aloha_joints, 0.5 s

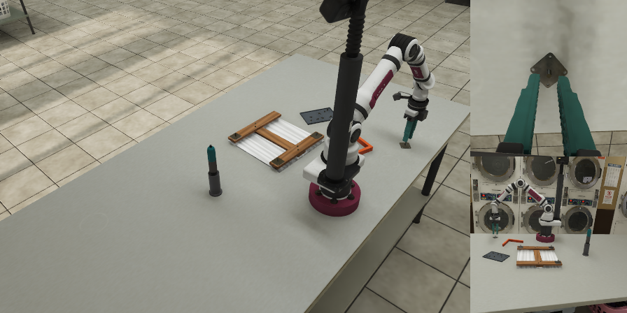R joints 98 46 93 -12 48 78, -57 -439 44, 1 0 -100, -14 -99 -1, 20. Camera -442 906 975, 55 -55 -62, -73 -68 -5
[1.703, 0.801, 1.620, -0.215, 0.844, 1.353, 0.25]

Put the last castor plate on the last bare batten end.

[1.705, 0.806, 1.617, -0.223, 0.835, 1.361, 0.25]
